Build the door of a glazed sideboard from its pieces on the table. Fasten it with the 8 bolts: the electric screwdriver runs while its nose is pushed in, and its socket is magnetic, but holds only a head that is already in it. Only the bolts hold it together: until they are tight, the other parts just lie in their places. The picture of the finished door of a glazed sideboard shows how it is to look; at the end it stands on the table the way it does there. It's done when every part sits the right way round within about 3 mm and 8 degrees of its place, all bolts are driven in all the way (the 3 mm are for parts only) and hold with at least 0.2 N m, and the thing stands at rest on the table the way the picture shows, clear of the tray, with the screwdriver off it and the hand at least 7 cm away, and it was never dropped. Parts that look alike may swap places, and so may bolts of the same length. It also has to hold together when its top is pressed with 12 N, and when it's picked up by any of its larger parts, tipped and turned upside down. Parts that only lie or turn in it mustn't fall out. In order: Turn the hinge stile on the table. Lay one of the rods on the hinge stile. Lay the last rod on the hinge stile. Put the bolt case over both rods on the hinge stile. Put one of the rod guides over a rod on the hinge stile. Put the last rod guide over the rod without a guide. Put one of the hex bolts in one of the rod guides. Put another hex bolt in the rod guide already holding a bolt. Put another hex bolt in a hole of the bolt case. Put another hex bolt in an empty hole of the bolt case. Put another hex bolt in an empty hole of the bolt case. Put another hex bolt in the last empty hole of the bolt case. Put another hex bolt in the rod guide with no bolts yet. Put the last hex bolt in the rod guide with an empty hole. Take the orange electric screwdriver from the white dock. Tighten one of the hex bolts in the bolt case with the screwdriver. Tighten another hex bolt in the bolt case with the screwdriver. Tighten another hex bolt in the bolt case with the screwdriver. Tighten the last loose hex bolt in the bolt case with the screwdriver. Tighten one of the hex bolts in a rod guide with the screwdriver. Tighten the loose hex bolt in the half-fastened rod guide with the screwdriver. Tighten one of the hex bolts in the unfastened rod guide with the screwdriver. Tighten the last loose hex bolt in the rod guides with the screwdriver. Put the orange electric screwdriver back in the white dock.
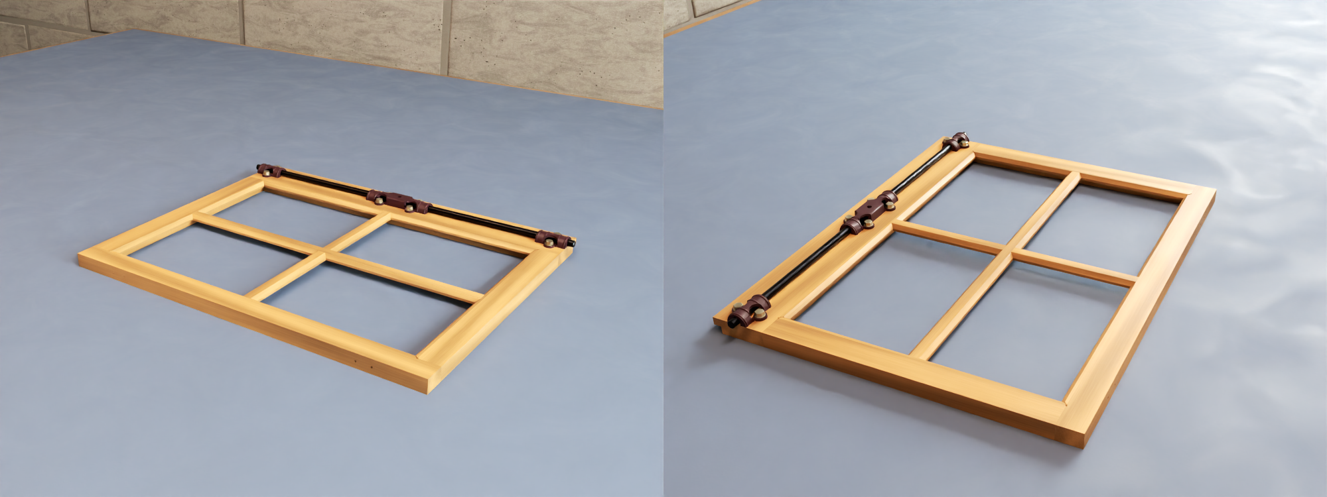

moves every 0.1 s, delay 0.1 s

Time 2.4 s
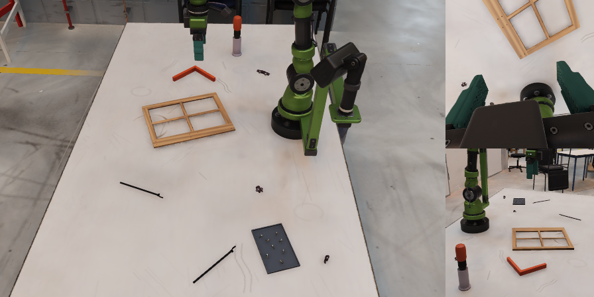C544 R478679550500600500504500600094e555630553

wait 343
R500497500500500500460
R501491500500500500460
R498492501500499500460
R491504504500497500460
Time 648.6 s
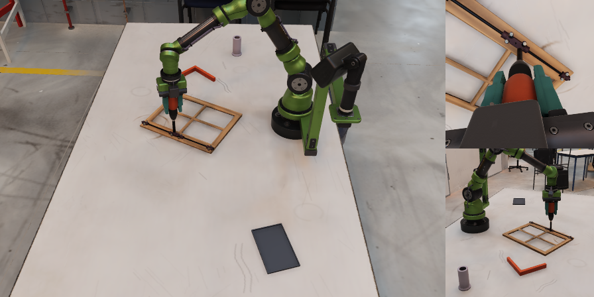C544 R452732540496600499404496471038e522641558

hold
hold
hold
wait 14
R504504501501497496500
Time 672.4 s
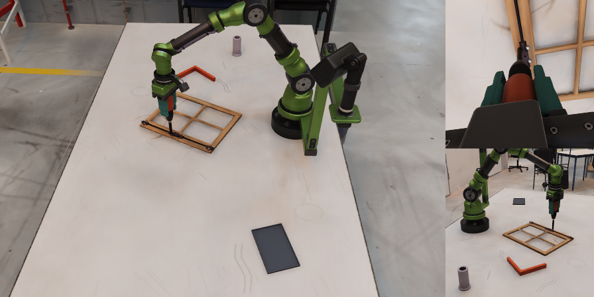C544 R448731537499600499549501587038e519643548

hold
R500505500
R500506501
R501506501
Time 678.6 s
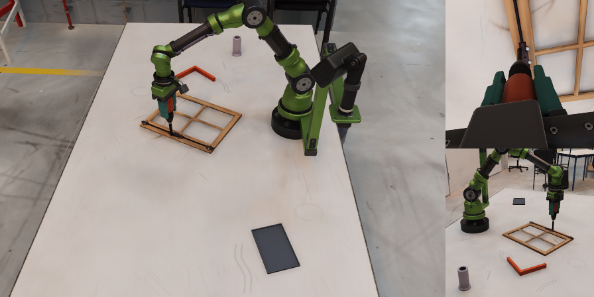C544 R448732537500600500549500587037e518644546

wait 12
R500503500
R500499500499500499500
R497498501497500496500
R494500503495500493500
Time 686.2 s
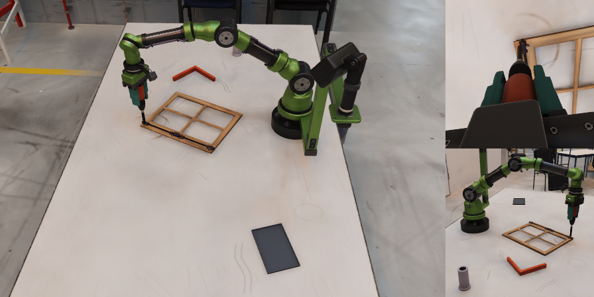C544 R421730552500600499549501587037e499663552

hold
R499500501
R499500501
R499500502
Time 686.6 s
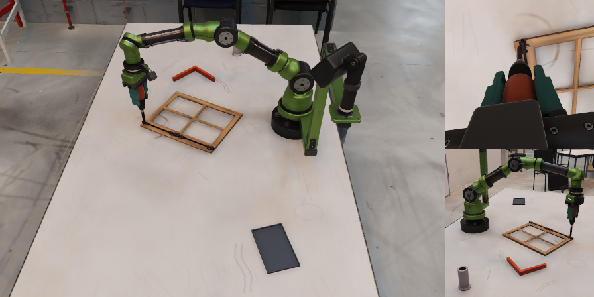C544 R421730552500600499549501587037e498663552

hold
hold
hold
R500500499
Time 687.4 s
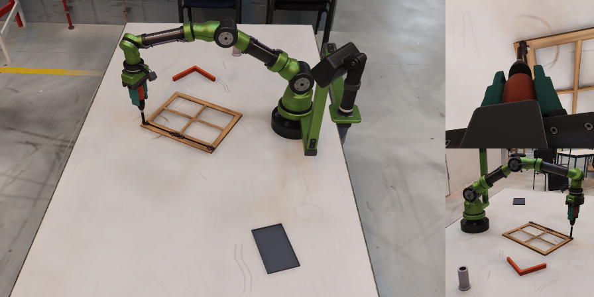C544 R421730552500600500549501587037e498663552

hold
R500501500
R500502500
R500504500
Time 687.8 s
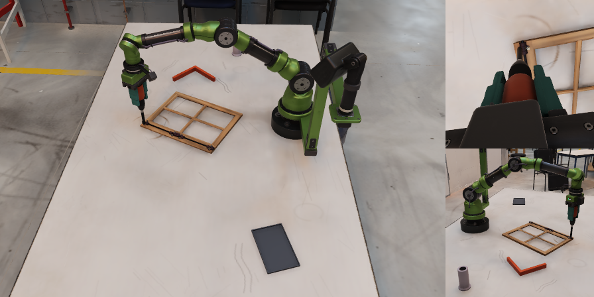C544 R421730552500600499549501587037e498663552

R500505500
R500506500
R500506500
R500506500
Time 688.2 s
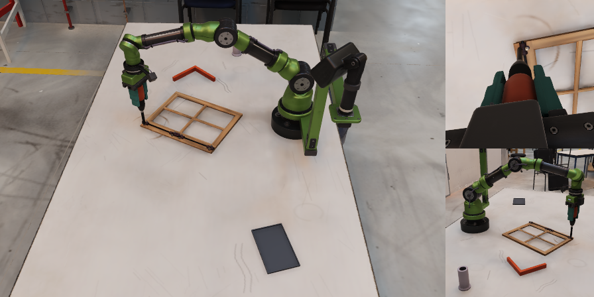C544 R421731552500600499549501587037e498664552

hold
hold
hold
R500506500
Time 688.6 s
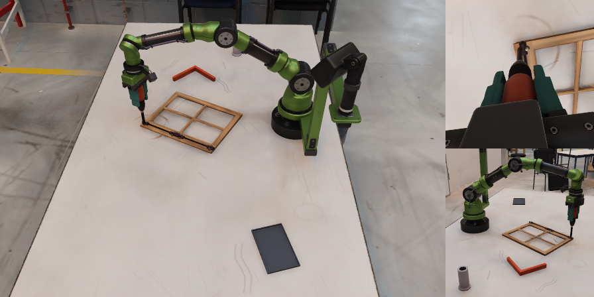C544 R421731552500600499549501587037e498664552

hold
hold
hold
hold
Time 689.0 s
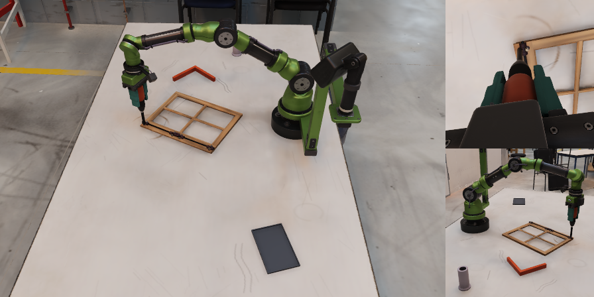C544 R421732552500600499549501587037e498664552

hold
hold
hold
hold
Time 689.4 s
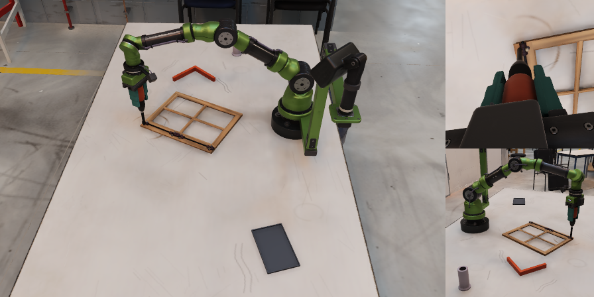C544 R421732552500600499549501587037e498664552

hold
hold
R500505500
hold
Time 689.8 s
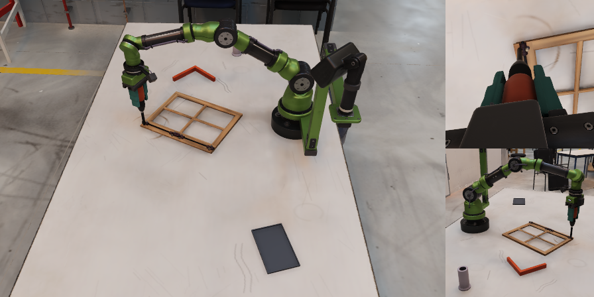C544 R421732552500600499549501587037e498664552

R500506500
hold
R500506500
hold
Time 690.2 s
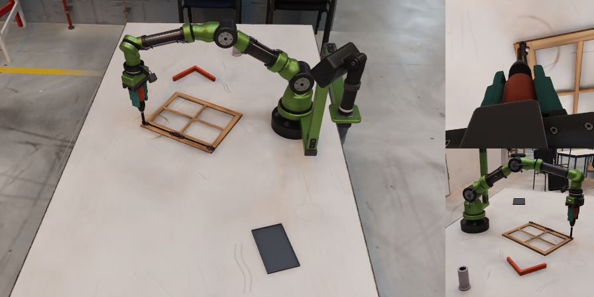C544 R421732552500600499549501587037e498664552

R500506500
hold
hold
hold
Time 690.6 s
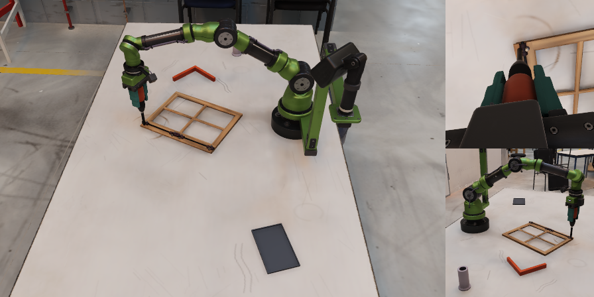C544 R421732552500600499549501587037e498664552

hold
hold
hold
Re499501492
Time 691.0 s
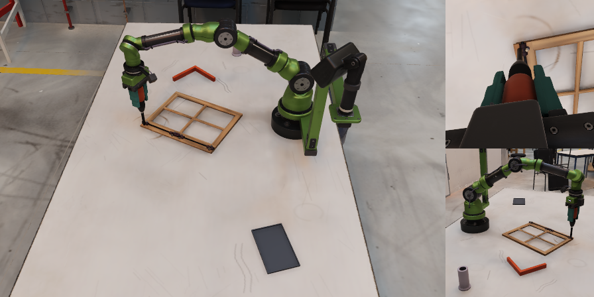C544 R421732552500600499549501587037e498664552

hold
hold
hold
hold
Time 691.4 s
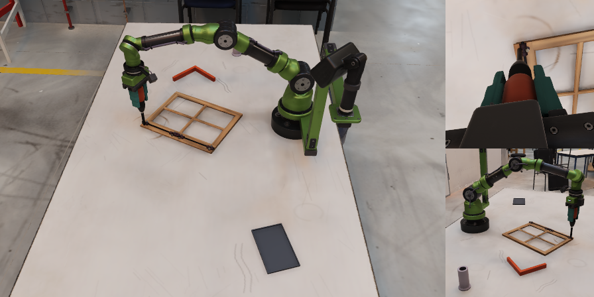C544 R421732552500600500549500587037e498664550

hold
hold
hold
hold
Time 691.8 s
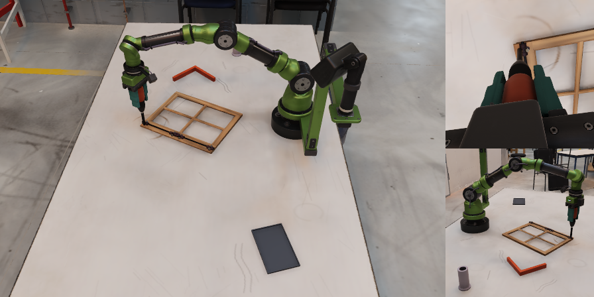C544 R421732552500600500549500587037e498664550

hold
hold
hold
hold
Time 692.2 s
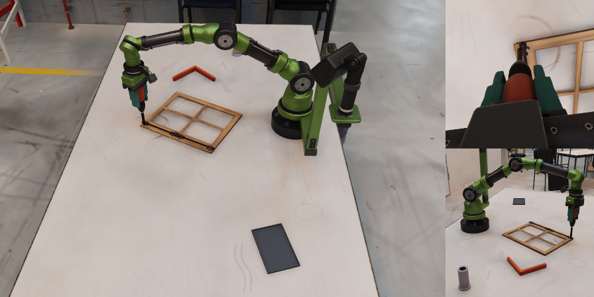C544 R421732552500600500549500587037e498664550

hold
hold
hold
hold
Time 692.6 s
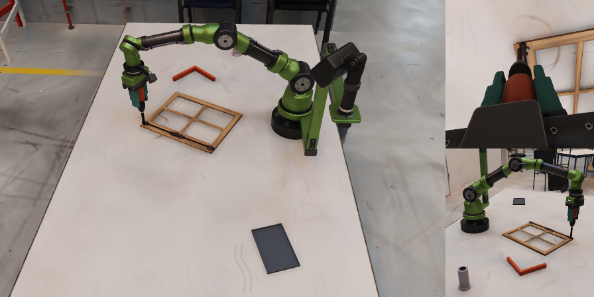C544 R421732552500600500549500587037e498664550

hold
hold
hold
hold
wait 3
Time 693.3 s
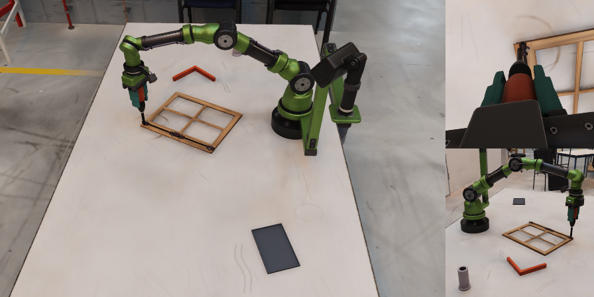C544 R421732552500600500549500587037e498664550

hold
hold
hold
hold
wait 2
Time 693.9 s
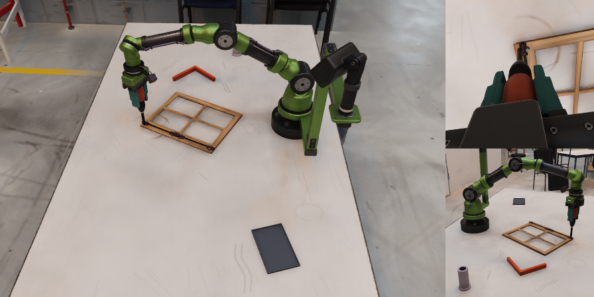C544 R421732552500600500549501587037e498664550

hold
hold
hold
hold
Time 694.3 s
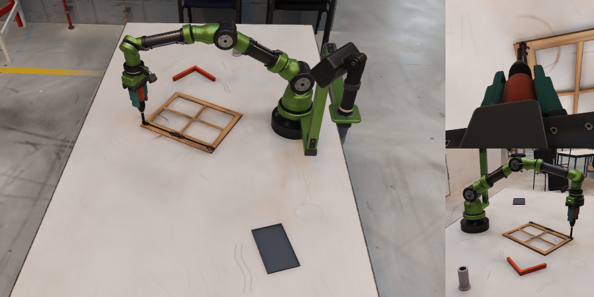C544 R421732552500600500549501587037e498664550

hold
hold
hold
hold
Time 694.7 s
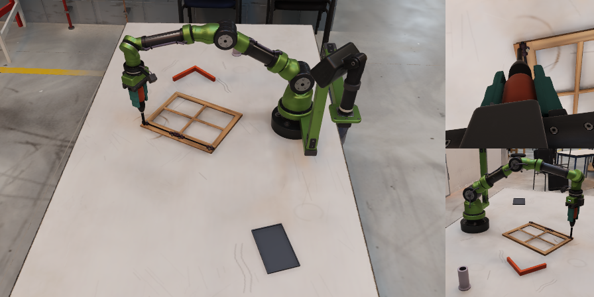C544 R421732552500600500549501587037e498664550

hold
hold
hold
hold
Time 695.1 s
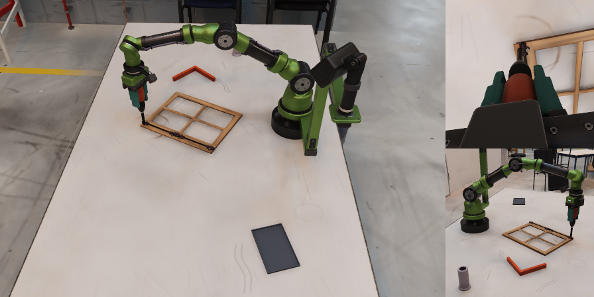C544 R421732552500600500549501587037e498664550

hold
hold
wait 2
R501502500
R502500499501500501500
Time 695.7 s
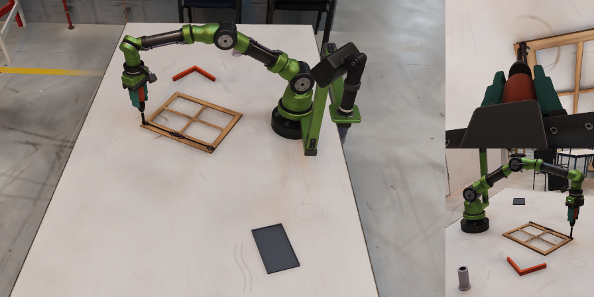C544 R421732552500600500549501587037e498664550

R505500497503500505500
R508500496504500508500
R509501495505500510500
R510503494506500510500
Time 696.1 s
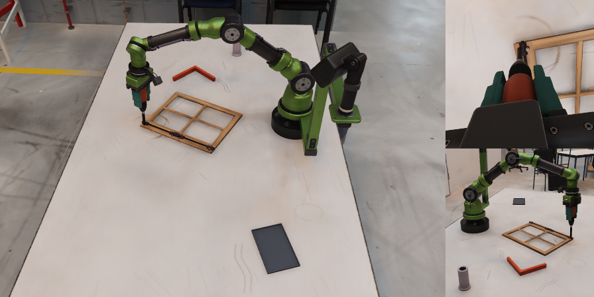C544 R424732551488599506549501587037e506655547

R510503494506500511500
R510503494506500511500
R509503494505500510500
R508503495505499509500
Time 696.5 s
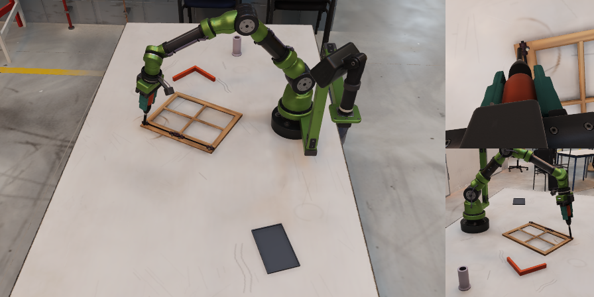C544 R428733548472595515549501587037e515646542

R507502495505499508500
R507501495504500507500
R505497497502500505500
R502492499501500502500
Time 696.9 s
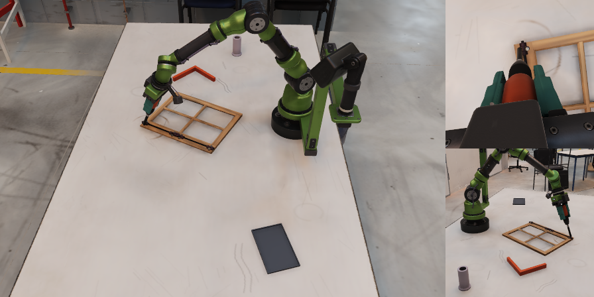C544 R431733546461590521548501587038e521643538

R499488502499500498500
R495487505497500494500
R488488513493501486500
R483490519489501480500
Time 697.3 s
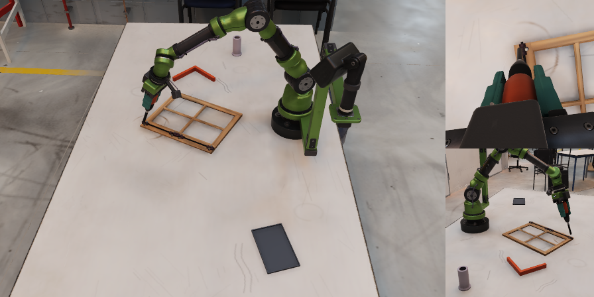C544 R429728549472594517549499587038e517645542

R484493521487500480500
R486496519489499483500
R490497515493500488500
R493498510496500493500
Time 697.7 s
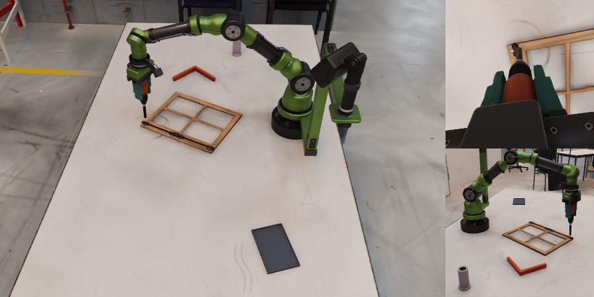C544 R423726557497600501549500587037e502659551

hold
R499499501
hold
hold
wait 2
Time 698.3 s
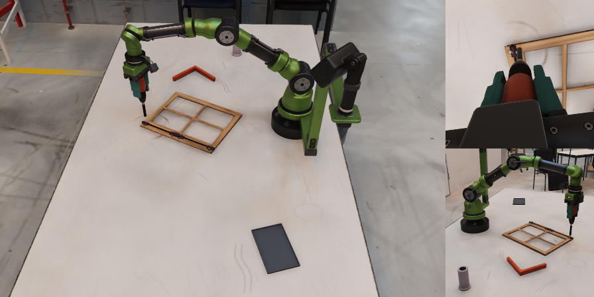C544 R422726558499600500549501587037e500662553

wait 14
R502501497
R503504493
R503506492
R502506495
R501504497
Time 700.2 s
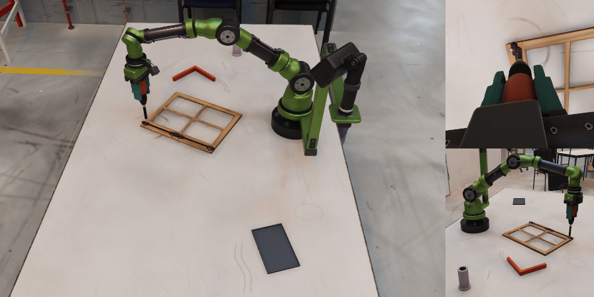C544 R423728556499600500549500587037e500661551

hold
hold
hold
hold
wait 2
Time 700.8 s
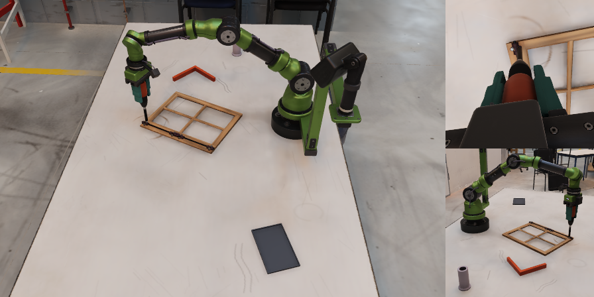C544 R423729555499600500549501587037e500661551

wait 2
R500500500
R500501500
R500501500
R500501500
hold
R501500499
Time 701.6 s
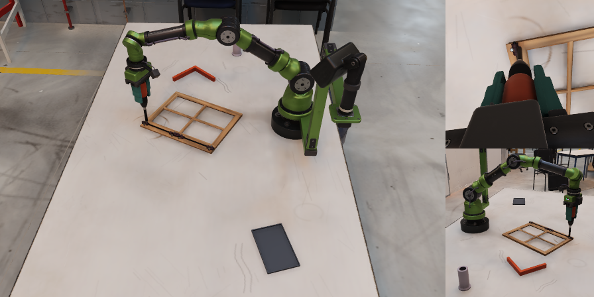C544 R423730555499600500549500587037e500661551

hold
hold
hold
hold
R500499501
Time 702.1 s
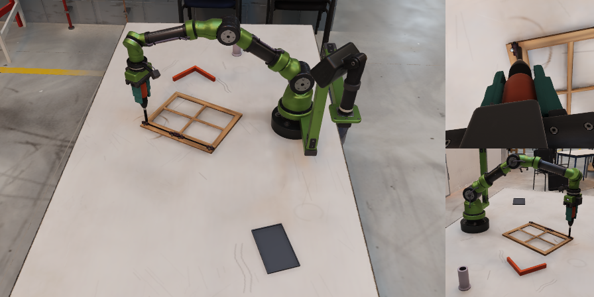C544 R423730555499600500549500587037e501660551

hold
hold
R499499501
R499499502
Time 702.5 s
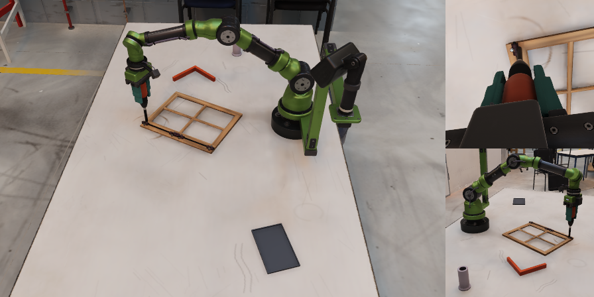C544 R423730556499600500549501587037e500661551

hold
hold
R500500501
hold
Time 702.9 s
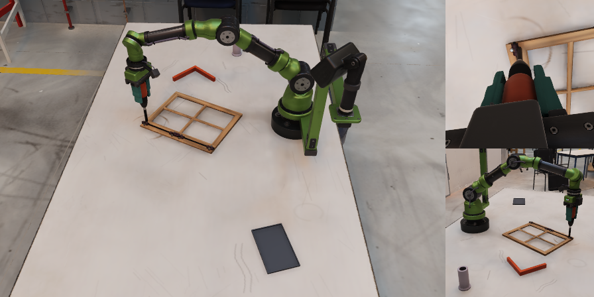C544 R423731556500600499549501587037e500661552

hold
hold
hold
hold
